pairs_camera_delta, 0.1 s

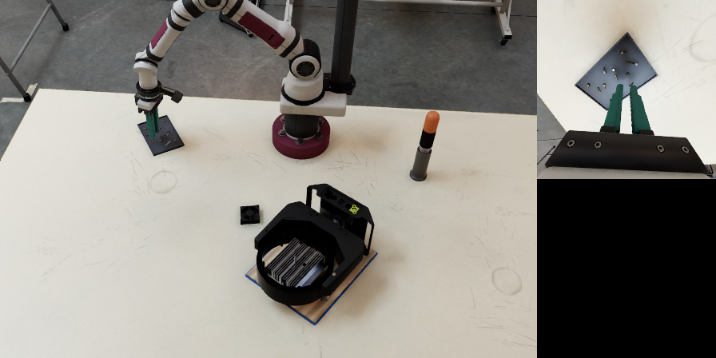R -335 -140 1806, -6 66 75, -33 70 -64, 12. Camera 1267, 0 -68 -73

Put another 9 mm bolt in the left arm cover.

position x=+2 y=+1 z=+0
